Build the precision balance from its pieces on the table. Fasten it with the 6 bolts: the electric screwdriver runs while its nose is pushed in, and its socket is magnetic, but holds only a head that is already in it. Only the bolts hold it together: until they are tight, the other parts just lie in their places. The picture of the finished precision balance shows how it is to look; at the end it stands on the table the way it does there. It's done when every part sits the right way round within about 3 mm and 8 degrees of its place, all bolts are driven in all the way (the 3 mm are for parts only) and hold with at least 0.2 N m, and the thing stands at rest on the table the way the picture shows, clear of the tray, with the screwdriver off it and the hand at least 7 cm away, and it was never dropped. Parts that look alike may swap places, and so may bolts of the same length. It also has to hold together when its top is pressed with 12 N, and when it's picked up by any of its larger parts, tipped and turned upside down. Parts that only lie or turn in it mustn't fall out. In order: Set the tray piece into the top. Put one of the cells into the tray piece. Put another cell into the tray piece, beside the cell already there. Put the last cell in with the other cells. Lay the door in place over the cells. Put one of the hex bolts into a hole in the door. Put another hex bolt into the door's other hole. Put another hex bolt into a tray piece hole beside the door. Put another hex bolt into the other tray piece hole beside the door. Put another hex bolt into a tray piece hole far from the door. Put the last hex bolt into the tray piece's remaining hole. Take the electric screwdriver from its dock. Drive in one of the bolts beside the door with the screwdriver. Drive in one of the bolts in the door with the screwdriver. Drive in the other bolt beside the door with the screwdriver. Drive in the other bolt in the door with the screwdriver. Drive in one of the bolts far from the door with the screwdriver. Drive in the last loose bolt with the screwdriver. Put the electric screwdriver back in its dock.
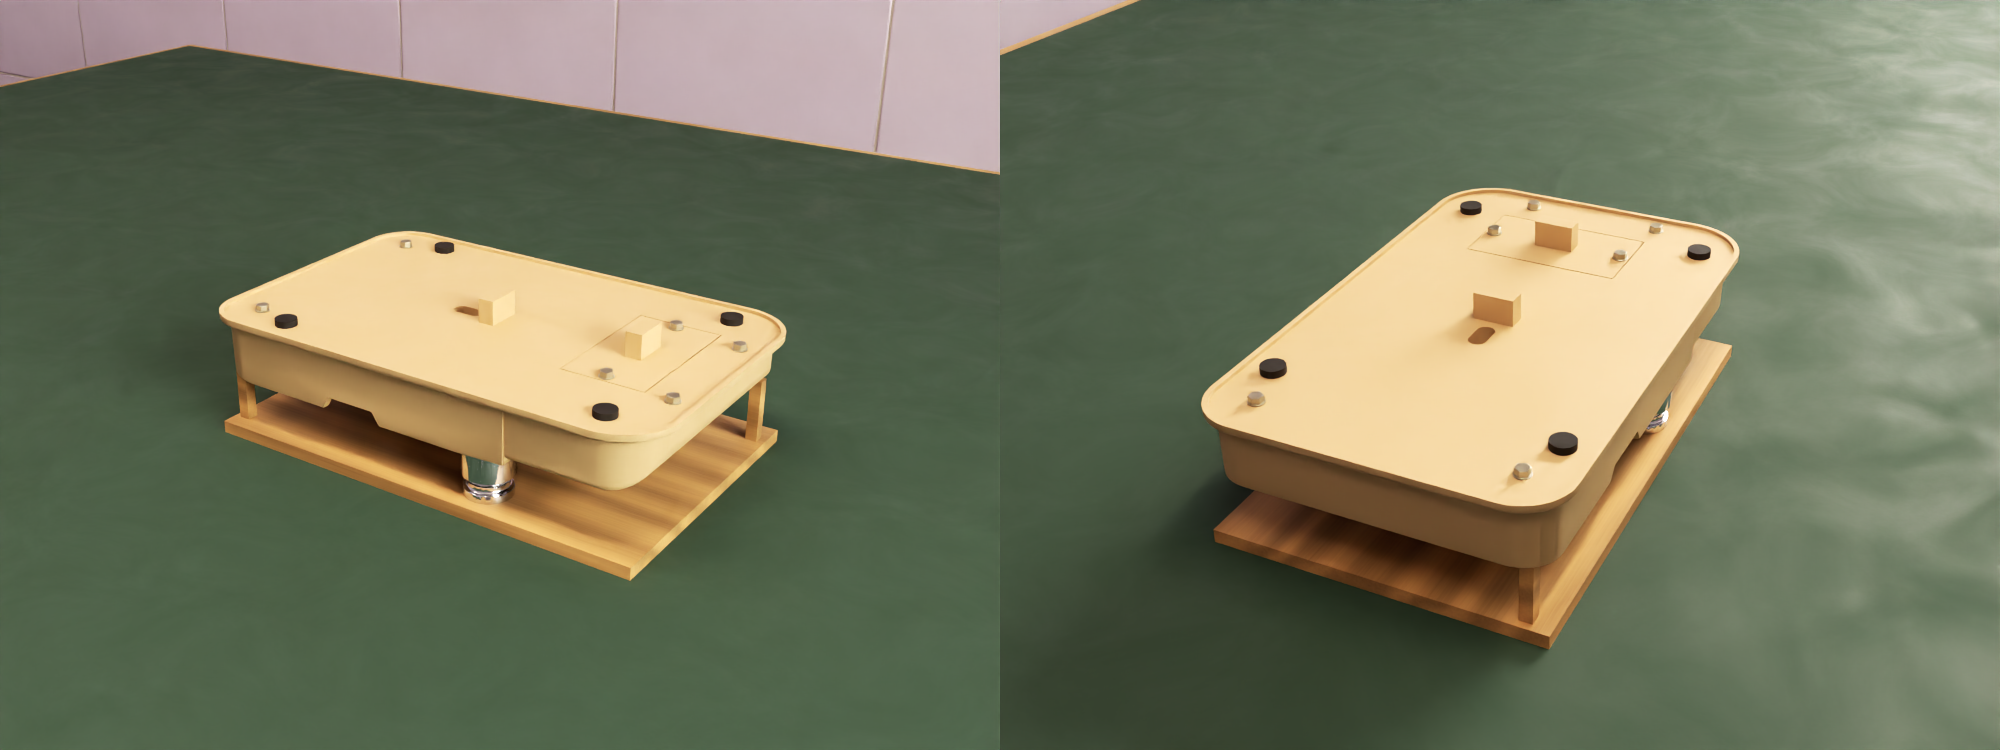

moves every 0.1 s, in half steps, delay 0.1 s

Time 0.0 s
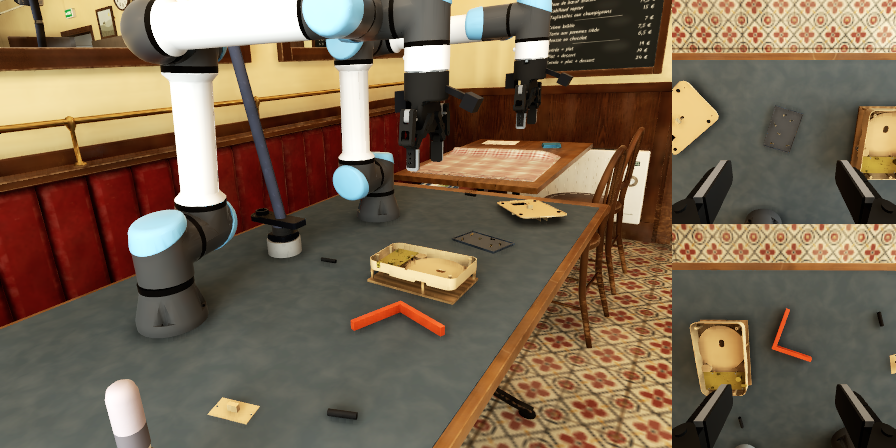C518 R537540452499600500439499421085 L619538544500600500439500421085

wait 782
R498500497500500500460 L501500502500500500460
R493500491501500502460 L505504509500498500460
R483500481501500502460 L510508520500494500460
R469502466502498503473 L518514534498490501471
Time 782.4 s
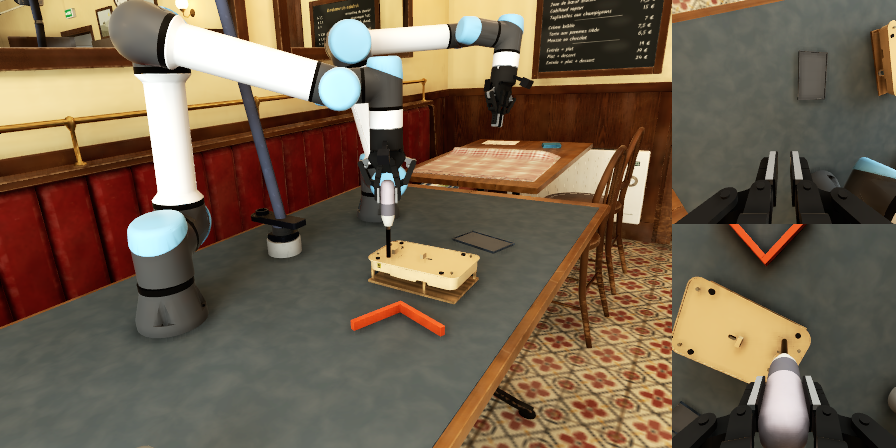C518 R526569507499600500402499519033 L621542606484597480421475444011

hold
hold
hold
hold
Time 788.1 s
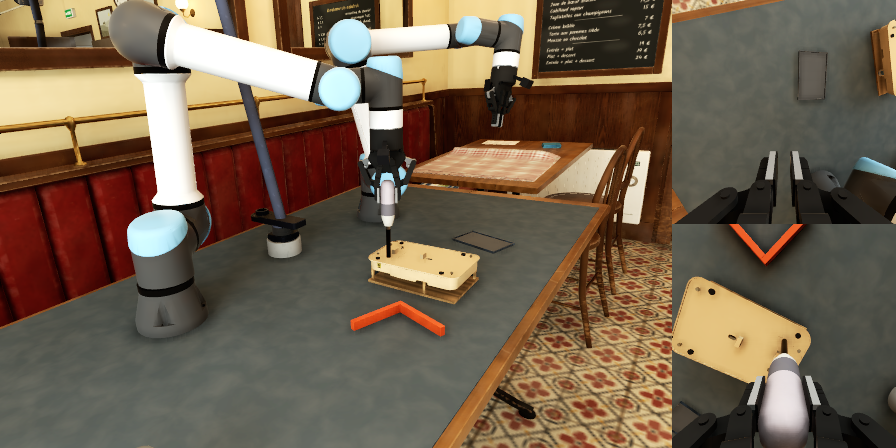C518 R526569507499600500402499519033 L621542606484597480421475444011

hold
hold
hold
hold
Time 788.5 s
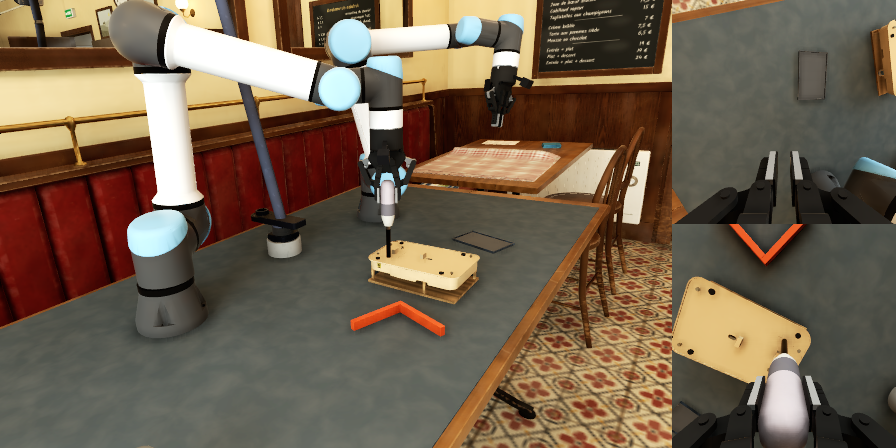C518 R526569507499600500402499519033 L621542606484597480421475444011

hold
hold
hold
hold
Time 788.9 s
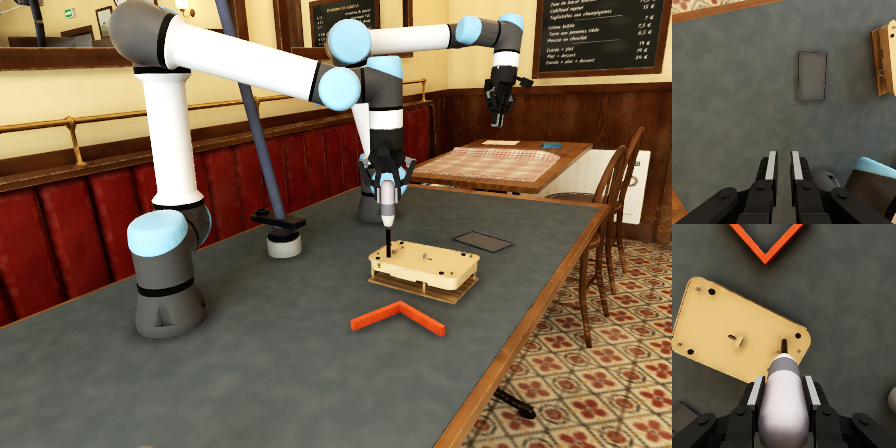C518 R526569507499600500402499519033 L621542606484597480421475444011

hold
hold
hold
hold
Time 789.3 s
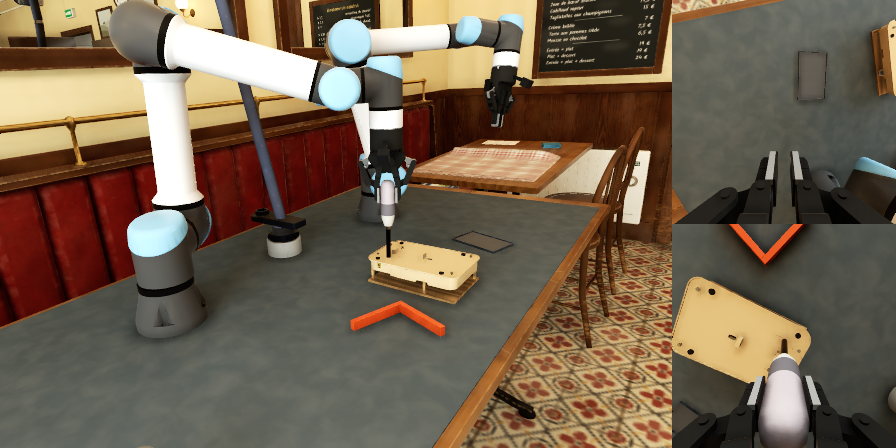C518 R526569507499600500402499519033 L621542606484597480421475444011

hold
hold
hold
hold
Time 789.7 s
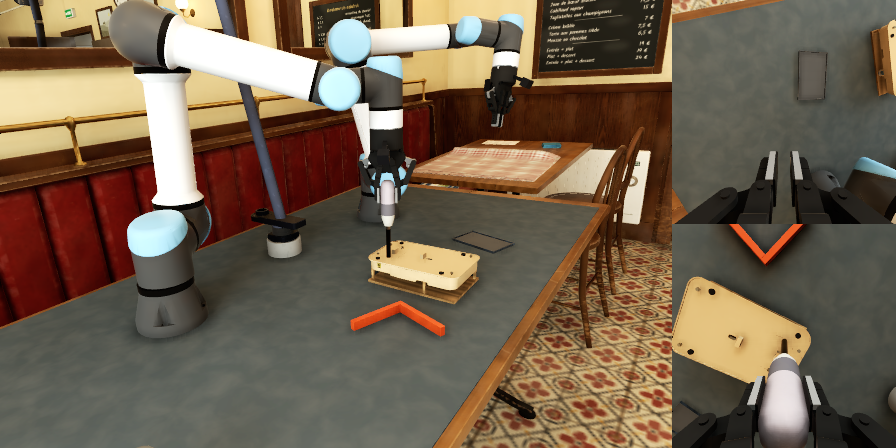C518 R526569507499600500402499519033 L621542606484597480421475444011

hold
hold
hold
hold
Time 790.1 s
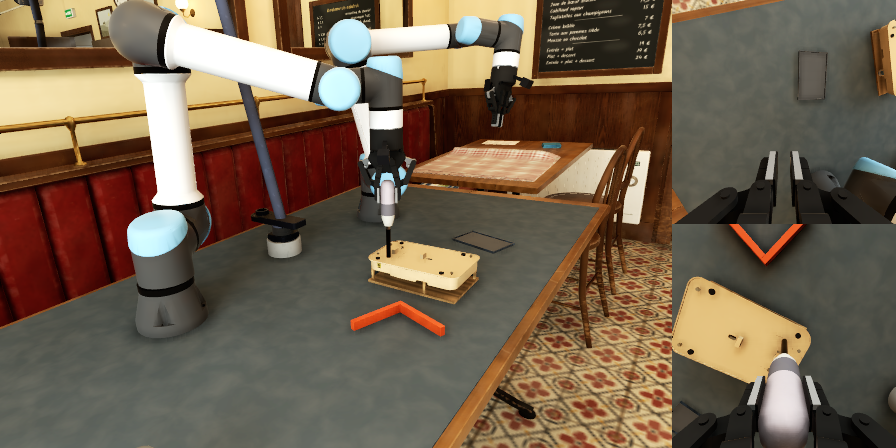C518 R526569507499600500402499519033 L621542606484597480421475444011

hold
hold
hold
hold
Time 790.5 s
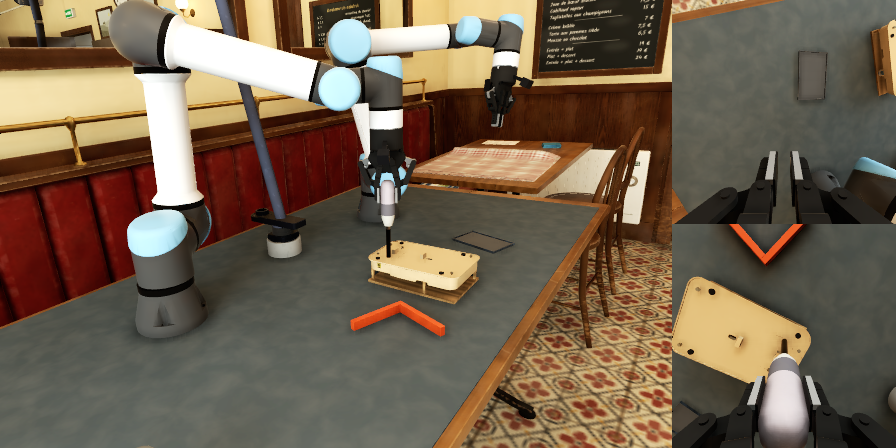C518 R526569507499600500402499519033 L621542606484597480421475444011

hold
hold
hold
hold
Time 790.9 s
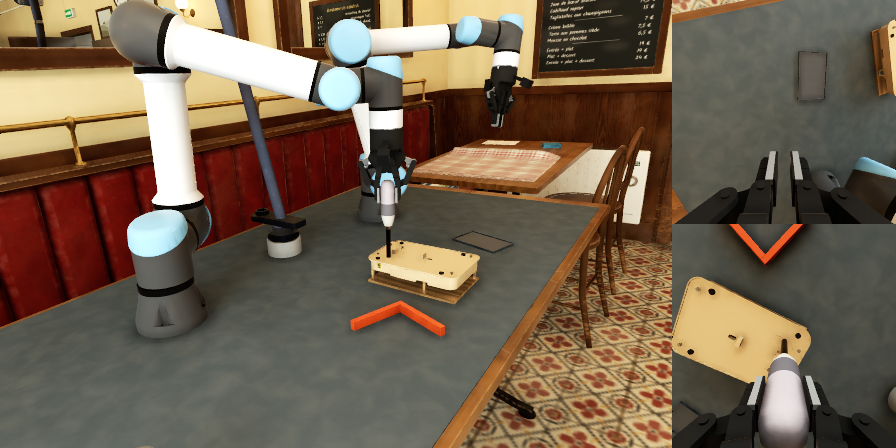C518 R526569507499600500402499519033 L621542606484597480421475444011

hold
hold
hold
hold
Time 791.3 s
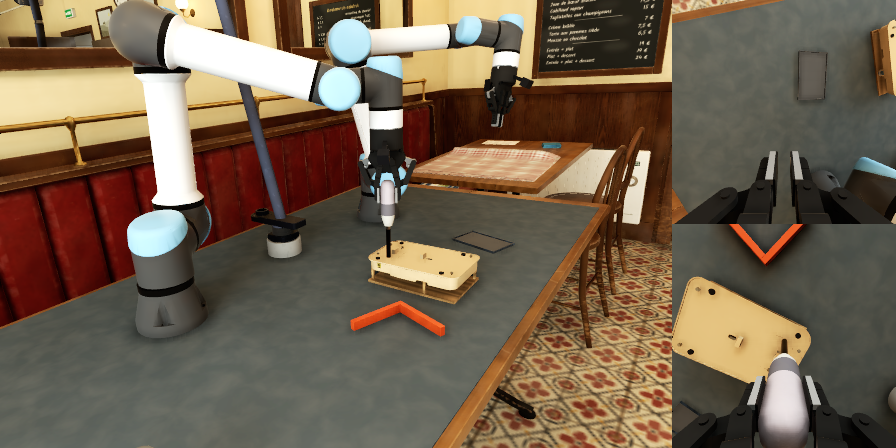C518 R526569507499600500402499519033 L621542606484597480421475444011

hold
hold
hold
hold
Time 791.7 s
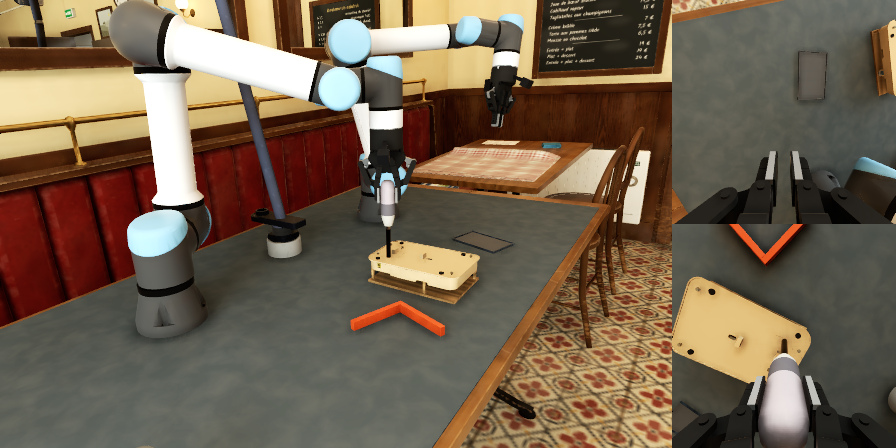C518 R526569507499600500402499519033 L621542606484597480421475444011

hold
hold
hold
hold
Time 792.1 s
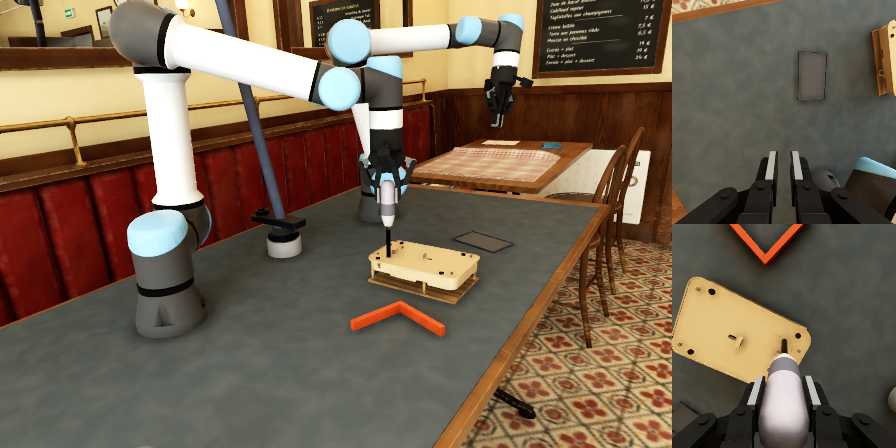C518 R526569507499600500402499519033 L621542606484597480421475444011

hold
hold
hold
hold
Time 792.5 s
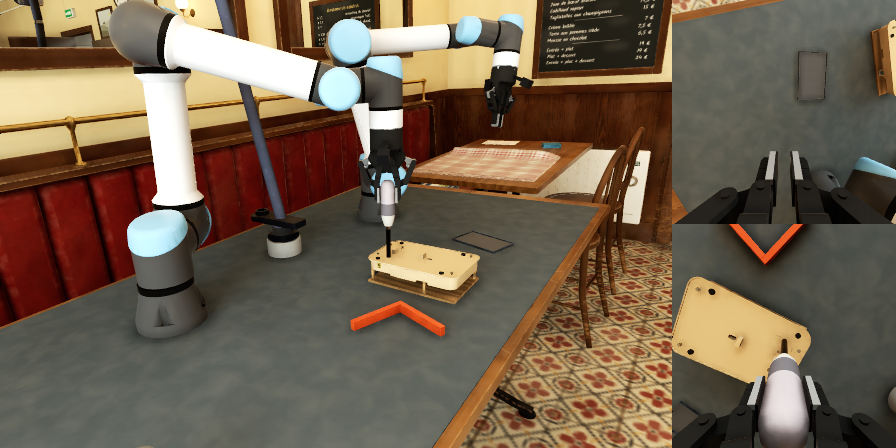C518 R526569507499600500402499519033 L621542606484597480421475444011

hold
hold
hold
hold
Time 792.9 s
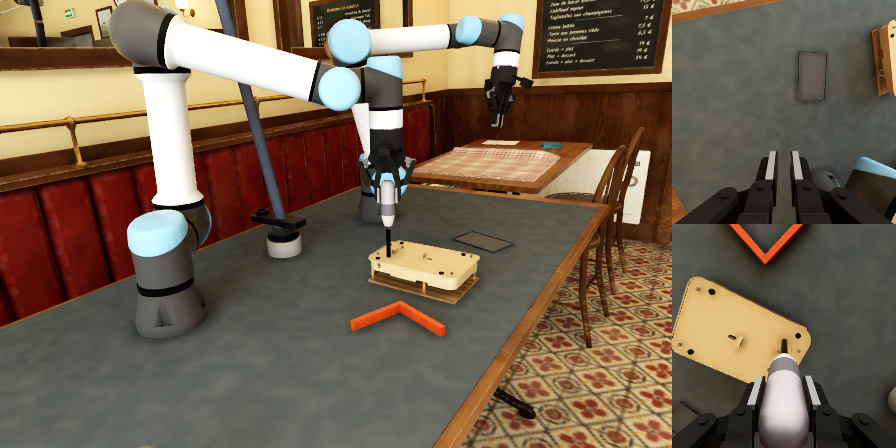C518 R526569507499600500402499519033 L621542606484597480421475444011

hold
hold
hold
hold
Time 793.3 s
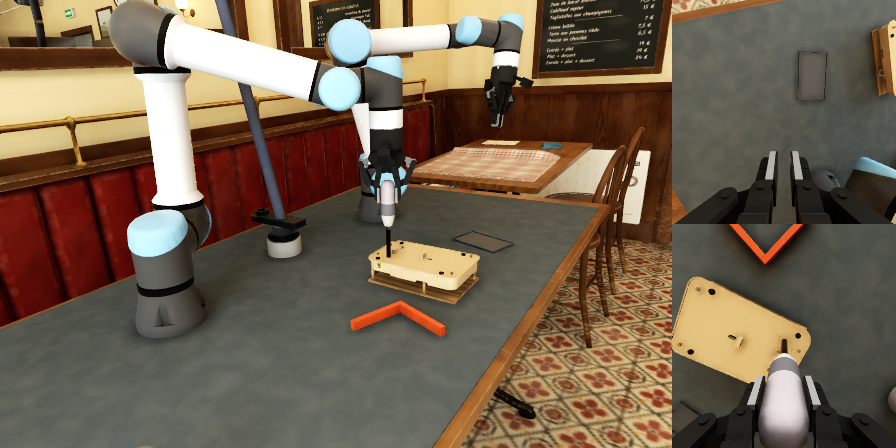C518 R526569507499600500402499519033 L621542606484597480421475444011

hold
hold
hold
hold
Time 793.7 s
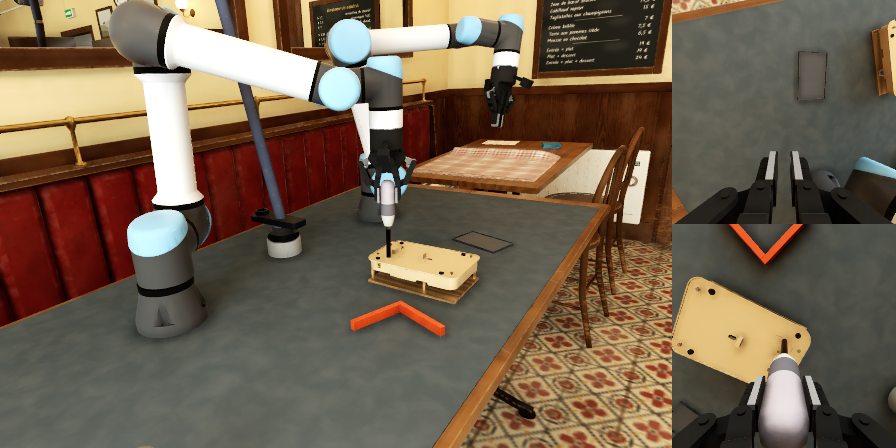C518 R526569507499600500402499519033 L621542606484597480421475444011

hold
hold
hold
hold
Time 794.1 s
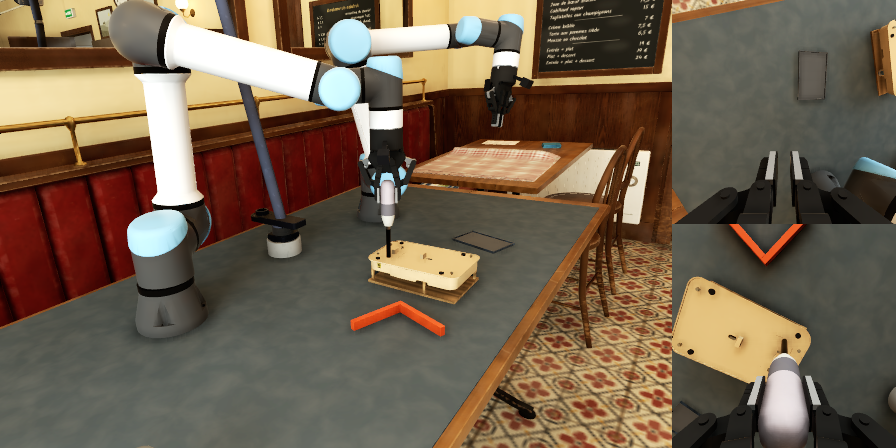C518 R526569507499600500402499519033 L621542606484597480421475444011

hold
hold
hold
hold
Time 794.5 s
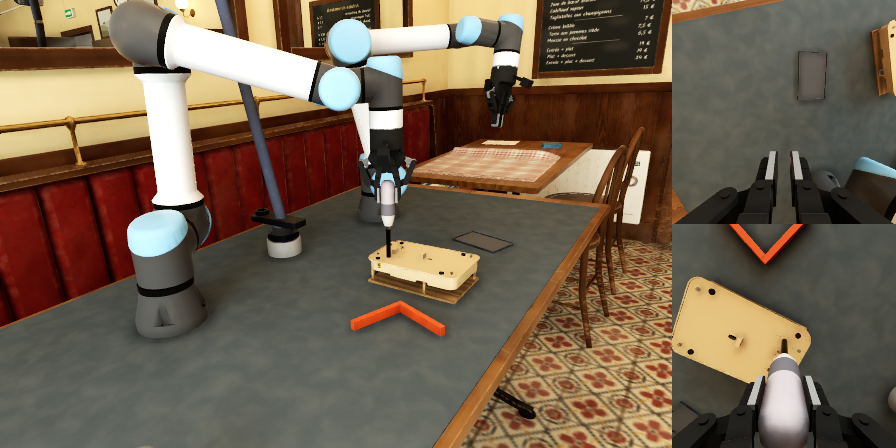C518 R526569507499600500402499519033 L621542606484597480421475444011

hold
hold
hold
hold
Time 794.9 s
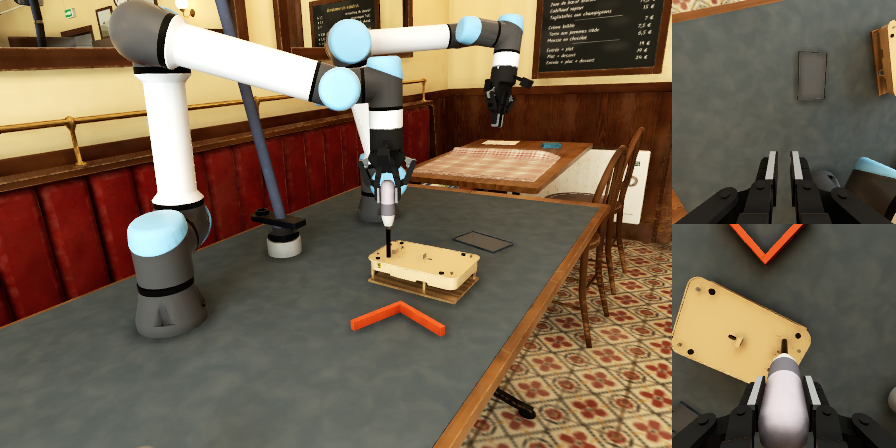C518 R526569507499600500402499519033 L621542606484597480421475444011

hold
hold
hold
hold
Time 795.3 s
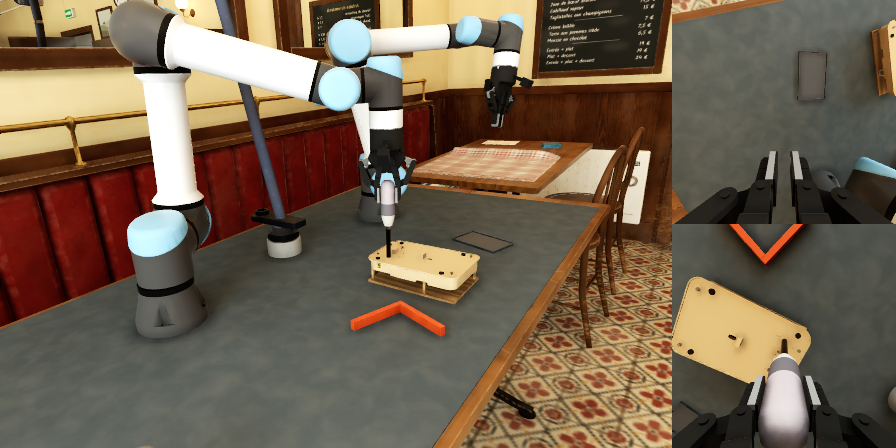C518 R526569507499600500402499519033 L621542606484597480421475444011

hold
hold
hold
hold
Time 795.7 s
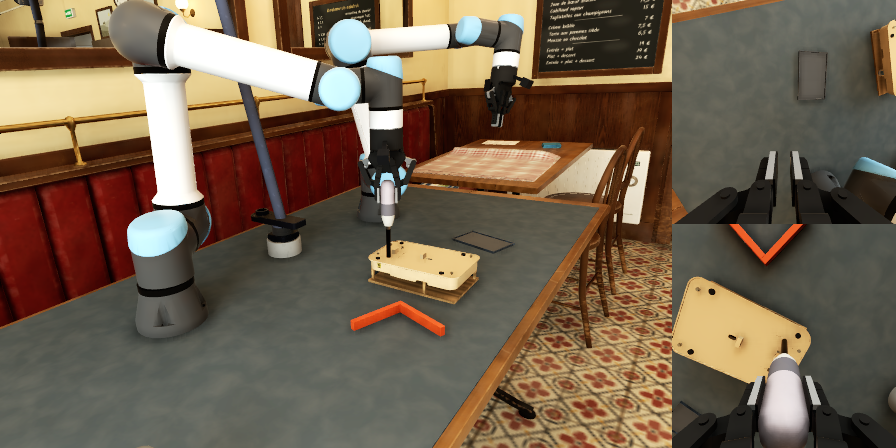C518 R526569507499600500402499519033 L621542606484597480421475444011

hold
hold
hold
hold
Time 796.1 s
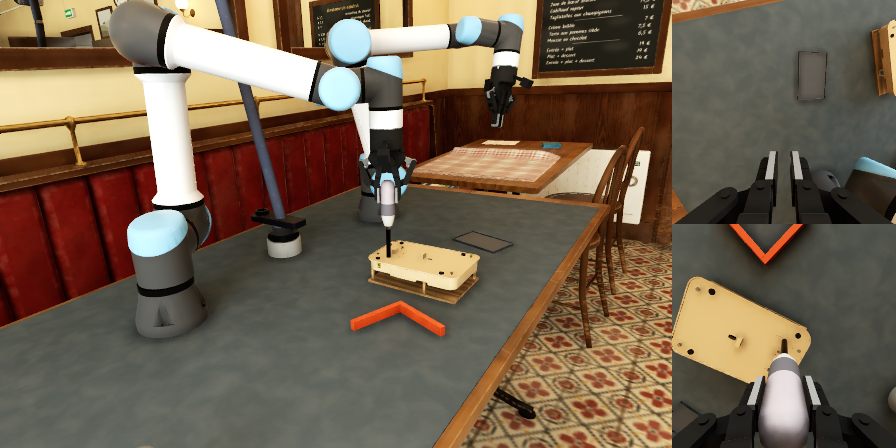C518 R526569507499600500402499519033 L621542606484597480421475444011

hold
hold
hold
hold
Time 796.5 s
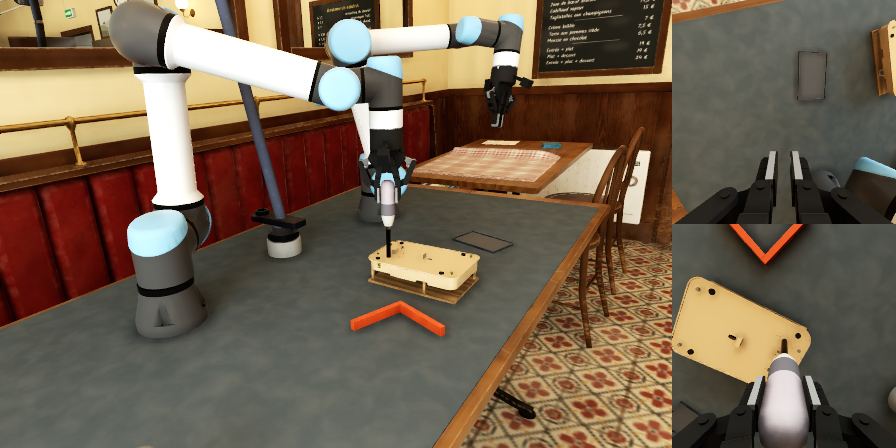C518 R526569507499600500402499519033 L621542606484597480421475444011

hold
hold
hold
hold
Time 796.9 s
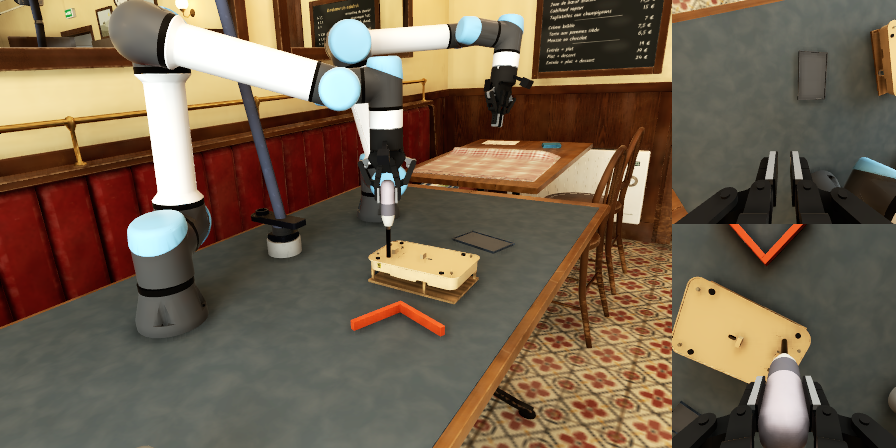C518 R526569507499600500402499519033 L621542606484597480421475444011

hold
hold
hold
hold
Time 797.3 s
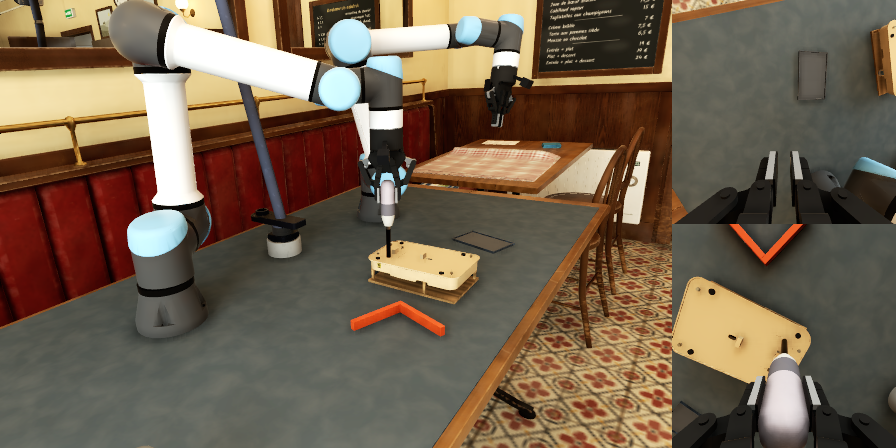C518 R526569507499600500402499519033 L621542606484597480421475444011

hold
hold
hold
hold
